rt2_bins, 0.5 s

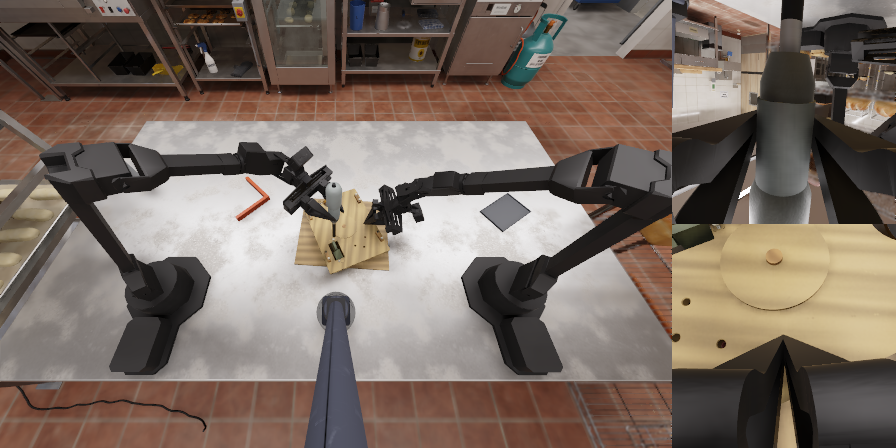R 260 -99 809, -3 58 -82, 100 4 0, 0. L 201 -1 958, -63 -76 -18, 77 -64 -1, 29. Head 0 60. Camera -93 0 1412, 50 0 -87, 0 -100 0

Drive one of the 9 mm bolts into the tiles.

0 128 128 128 128 128 128 255 128 128 128 128 128 128 180 128 128
